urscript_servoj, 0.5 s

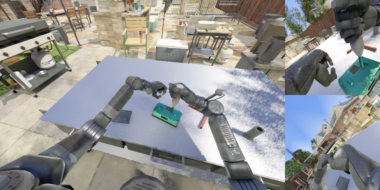R joints 32 17 -21 90 111 -51 15, 495 2 253, -35 93 9, 93 34 15, 0, tips 37 66 101, 19 34 73, 5 33 73, -9 28 70, -21 27 69. L joints 45 14 -28 83 57 -61 -11, 587 19 118, 7 -40 -91, -73 61 -32, 0, tips 18 -36 107, 19 -59 108, 6 -44 74, -10 -40 66, -21 -39 60. Torso joints 265. Base. Head 14 41. Camera 104 20 597, 68 18 -71, 24 -97 -2
servoj([0.5613, 0.2960, -0.3713, 1.5716, 1.9423, -0.8913, 0.2675]) # right
rq_move(255) # right
set_thumb([0.037, 0.066, 0.101]) # right
set_index([0.019, 0.034, 0.073]) # right
set_middle([0.005, 0.033, 0.073]) # right
set_ring([-0.009, 0.028, 0.070]) # right
set_little([-0.021, 0.027, 0.069]) # right
servoj([0.7785, 0.2516, -0.4930, 1.4571, 0.9968, -1.0695, -0.1839]) # left
rq_move(254) # left
set_thumb([0.018, -0.036, 0.107]) # left
set_index([0.019, -0.059, 0.108]) # left
set_middle([0.006, -0.044, 0.074]) # left
set_ring([-0.010, -0.040, 0.066]) # left
set_little([-0.021, -0.039, 0.060]) # left
set_torso([0.265])
set_base([0.000, 0.000, 0.0000])
set_head([0.2425, 0.7235])

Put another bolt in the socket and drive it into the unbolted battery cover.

servoj([0.5526, 0.2841, -0.3629, 1.5547, 1.9618, -0.9060, 0.2444]) # right
set_thumb([0.034, 0.073, 0.098]) # right
set_index([0.021, 0.045, 0.054]) # right
set_middle([0.005, 0.043, 0.056]) # right
set_ring([-0.010, 0.042, 0.050]) # right
set_little([-0.022, 0.039, 0.048]) # right
servoj([0.7798, 0.2515, -0.4929, 1.4574, 0.9967, -1.0702, -0.1832]) # left
rq_move(255) # left
set_base([0.000, 0.000, -0.0001])
set_head([0.2396, 0.7242])
